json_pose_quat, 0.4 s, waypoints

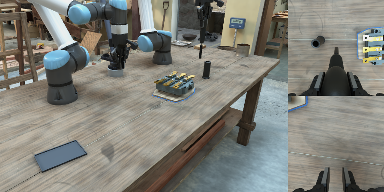R 262 -201 171, 1 0 -100, 15 -99 0, 20. L 452 245 341, 0 1 -100, 0 -100 -1, 35. Camera 1072 -979 520, -59 69 -42, 76 65 1
{"right": {"position": [0.262, -0.201, 0.171], "rotation": [0.001, 0.997, 0.076, 0.005], "gripper": 0.020}, "left": {"position": [0.452, 0.245, 0.341], "rotation": [0.005, -1.000, -0.001, -0.001], "gripper": 0.035}}

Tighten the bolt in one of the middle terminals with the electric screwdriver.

{"right": {"rotation": [0.000, 0.997, 0.075, 0.005]}, "left": {"position": [0.440, 0.107, 0.331], "rotation": [0.000, -1.000, 0.000, -0.001], "gripper": 0.000}}
